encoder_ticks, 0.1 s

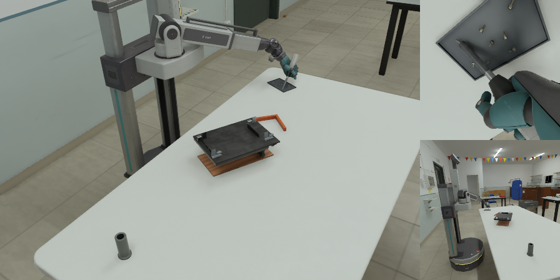R joints -56 71 154 -47 -46 -86, 567 502 70, 99 -6 -15, -13 28 -95, 0, tips 36 65 102, 19 32 73, 6 29 74, -8 26 69, -21 27 69. Torso joints 675. Base. Camera 1379 -1503 1103, -49 66 -57, 82 56 -4
1412,2859,154,1516,1521,1070,0,36,65,102,19,32,73,6,29,74,-8,26,69,-21,27,69,675,0,0,2048

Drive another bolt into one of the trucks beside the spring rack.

1414,2865,171,1498,1459,1144,0,34,72,98,19,31,64,6,29,73,-8,29,51,-17,28,53,675,0,0,2048
